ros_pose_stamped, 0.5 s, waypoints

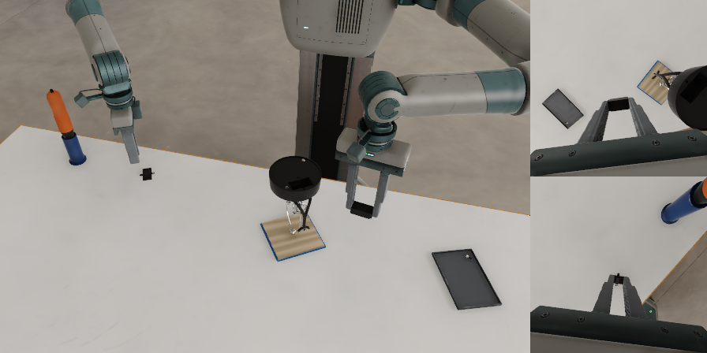R 462 -455 833, 0 1 -100, -89 -46 -1, 20. L 591 151 931, 3 2 -100, -19 -98 -3, 45. Base. Camera 1274 125 1626, -71 -19 -68, -26 97 -1
right_pose: {position: {x: 0.4622, y: -0.4548, z: 0.8333}, orientation: {x: -0.855, y: 0.519, z: 0.000, w: 0.003}}
right_gripper: {position: 0.0203}
left_pose: {position: {x: 0.5908, y: 0.1508, z: 0.9311}, orientation: {x: -0.995, y: 0.096, z: -0.016, w: 0.012}}
left_gripper: {position: 0.0445}
base: {forward: 0.0000, left: 0.0000, turn_left: 0.000}

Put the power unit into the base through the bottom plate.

right_pose: {position: {x: 0.4624, y: -0.4546, z: 0.8340}, orientation: {x: -0.855, y: 0.519, z: -0.001, w: 0.003}}
left_pose: {position: {x: 0.5894, y: 0.0698, z: 1.0210}, orientation: {x: -0.988, y: -0.145, z: -0.047, w: 0.023}}
left_gripper: {position: 0.0347}
base: {forward: 0.0010, left: -0.0003, turn_left: 0.000}
